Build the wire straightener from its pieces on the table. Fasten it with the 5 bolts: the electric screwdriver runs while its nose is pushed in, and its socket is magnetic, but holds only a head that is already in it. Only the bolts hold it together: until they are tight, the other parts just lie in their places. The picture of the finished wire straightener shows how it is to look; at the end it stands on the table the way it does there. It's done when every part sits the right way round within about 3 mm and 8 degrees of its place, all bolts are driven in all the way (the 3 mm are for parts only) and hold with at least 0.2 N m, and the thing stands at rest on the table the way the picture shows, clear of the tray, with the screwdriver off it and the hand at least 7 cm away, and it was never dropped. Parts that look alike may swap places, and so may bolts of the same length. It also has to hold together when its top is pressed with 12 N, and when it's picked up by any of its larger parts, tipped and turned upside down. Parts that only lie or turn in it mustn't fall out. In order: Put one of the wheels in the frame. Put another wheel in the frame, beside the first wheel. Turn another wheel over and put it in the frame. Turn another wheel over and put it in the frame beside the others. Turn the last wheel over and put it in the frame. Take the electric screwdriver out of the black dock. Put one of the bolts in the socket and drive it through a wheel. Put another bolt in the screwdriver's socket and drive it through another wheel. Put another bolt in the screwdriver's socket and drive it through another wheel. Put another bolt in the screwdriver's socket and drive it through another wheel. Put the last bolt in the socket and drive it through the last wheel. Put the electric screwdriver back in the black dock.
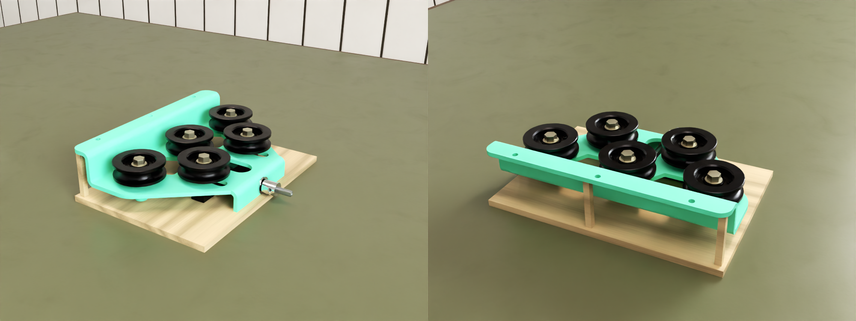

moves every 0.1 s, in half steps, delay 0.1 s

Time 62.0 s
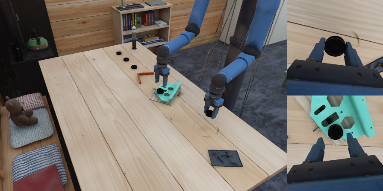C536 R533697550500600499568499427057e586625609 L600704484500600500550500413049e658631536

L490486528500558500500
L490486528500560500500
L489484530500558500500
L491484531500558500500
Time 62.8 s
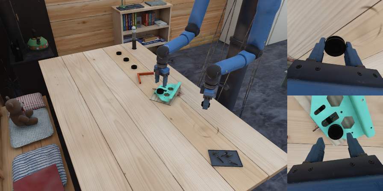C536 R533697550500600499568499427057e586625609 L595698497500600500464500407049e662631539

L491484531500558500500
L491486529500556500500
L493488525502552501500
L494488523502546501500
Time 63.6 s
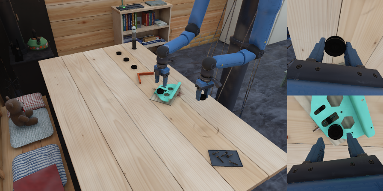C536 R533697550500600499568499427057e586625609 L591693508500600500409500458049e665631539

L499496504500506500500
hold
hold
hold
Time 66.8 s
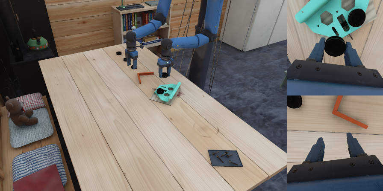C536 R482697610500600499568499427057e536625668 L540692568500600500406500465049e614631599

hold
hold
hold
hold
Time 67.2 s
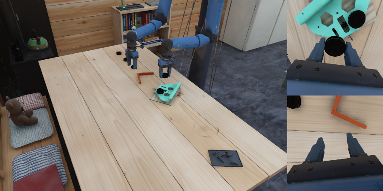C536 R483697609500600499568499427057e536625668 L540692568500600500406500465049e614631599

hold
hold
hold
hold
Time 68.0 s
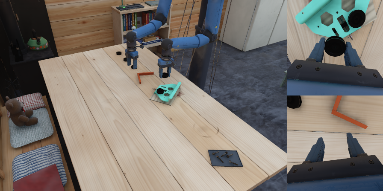C536 R482697610500600499568499427057e536625668 L540692568500600500406500465049e614631599

hold
hold
hold
L500502500
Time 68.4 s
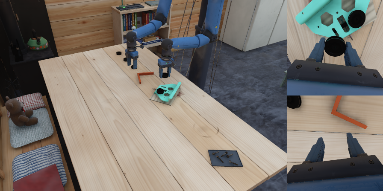C536 R483697609500600499568499427057e536625668 L540692568500600500406500465049e614631599

L503512497
L505524493
L505536493
L505542493
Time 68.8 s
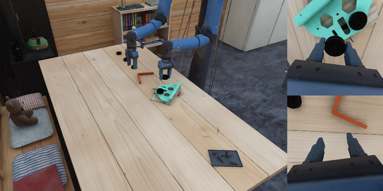C536 R483697610500600499568499427057e536625668 L541697567500600500406500465049e614631599

L503534497
L502522501
L502510501
hold
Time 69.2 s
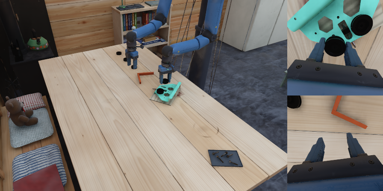C536 R483697609500600499568499427057e536625668 L542704567500600500406500465049e613631599

hold
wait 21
L499500502
L497508503
L495518502
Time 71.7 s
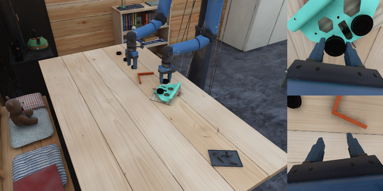C536 R483697609500600499568499427057e536625668 L542704567500600500406500465049e613631599

L495524502
L495524502500498500500
L497518501
L498514499
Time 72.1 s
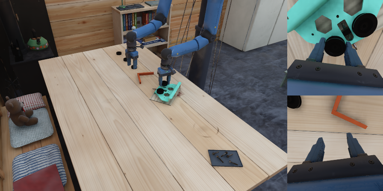C536 R483697609500600499568499427057e536625668 L541709567500600500407500464049e612631598

L500510500
L502506501
hold
L504500501
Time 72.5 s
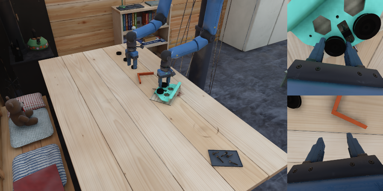C536 R483697609500600499568499427057e536625668 L540712567500600500407500464049e611631597

hold
L503498503
L503498503
L503500503
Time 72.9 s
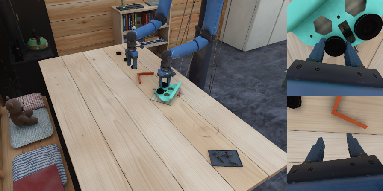C536 R483697609500600499568499427057e536625668 L541712568500600500407500464049e611631598

hold
L504500501
L501500498
L498500495
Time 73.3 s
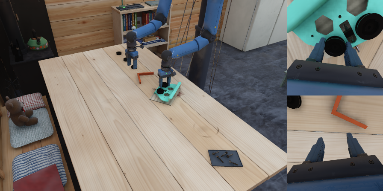C536 R483697610500600499568499427057e536625668 L541712568500600500407500464049e612631598

L496500492
L496502492
L499500497
L500502500
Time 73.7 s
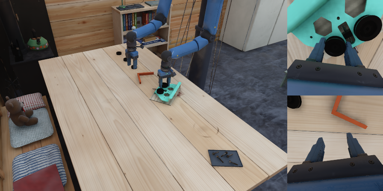C536 R483697610500600499568499427057e536625668 L541712567500600500407500464049e611631597

hold
L501504503
hold
hold
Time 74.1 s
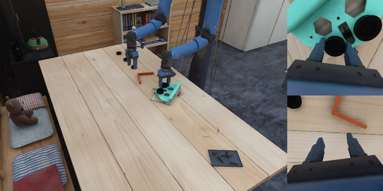C536 R483697610500600499568499427057e536625668 L541712567500600499407500464049e611631598

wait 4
L501500503
L501494503
L499492504
L499492504
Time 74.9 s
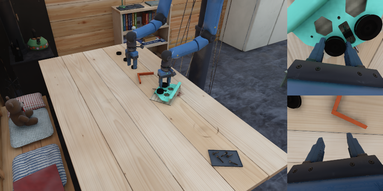C536 R483697609500600499568499427057e536625668 L541711567500600500407500464049e612631598

L499498502
L499504502
L498502499
L499500497
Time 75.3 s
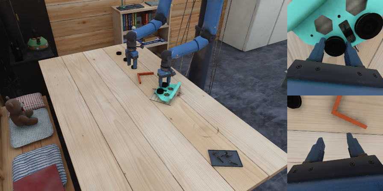C536 R483697610500600499568499427057e536625668 L541712568500600500407500464049e611631598

L500500496
L500500496
hold
L501500496
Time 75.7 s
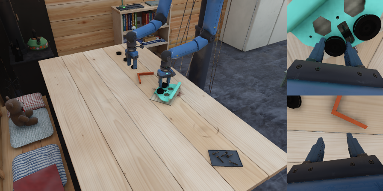C536 R483697609500600499568499427057e536625668 L540712567500600500407500464049e611631597

hold
L501500498
L502500501
L505500504
L506500507
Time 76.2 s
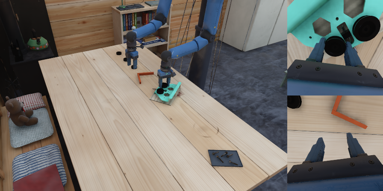C536 R483697610500600499568499427057e536625668 L541712566500600500407500464049e611631597

L505500508
L501500503
L500500500
L500502500
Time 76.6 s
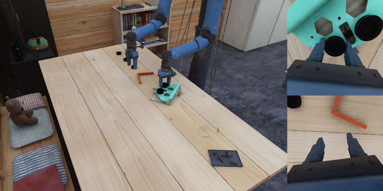C536 R483697609500600499568499427057e536625668 L541712567500600499407499464049e612631598

L498502499
hold
hold
hold
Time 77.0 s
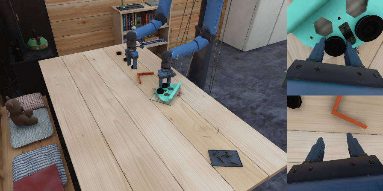C536 R483697610500600499568499427057e536625668 L541713567500600500407500464049e611631598

hold
hold
L500498500500500500514
L500500500500500500508
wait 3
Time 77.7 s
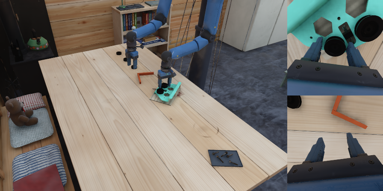C536 R483697610500600499568499427057e536625668 L541713567500600500407500464057e611631598

hold
hold
hold
hold
hold
hold
hold
hold
hold
L500498500
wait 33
R500502506500502500506 L500496500
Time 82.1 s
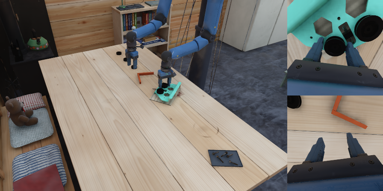C536 R483697610500600499568499427057e536625668 L541713567500600500407500464057e611631598

R500506517500504500500 L502488501
R503510533500508500500 L502480501
R505514549500512500500 L500472500
R507520567500516500500 L500462500
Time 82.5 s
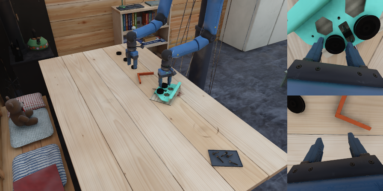C536 R483698615500600499564499423063e537626671 L541709567500600500407500464057e612631598

R506522577500518500500 L500454500
R506524581500520500500 L500456500
R506524581500520500500 L500462500
R506524577502520501500 L500472500
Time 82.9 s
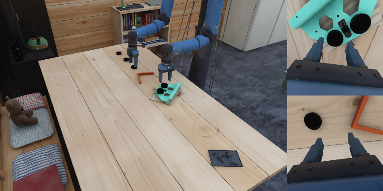C536 R484704632501600499552499415063e544629680 L541700567500600500407500464057e614631599

R505522568502516501500 L500480500
R503516555499512502500 L500488500
R504512540500510500500
R502506522
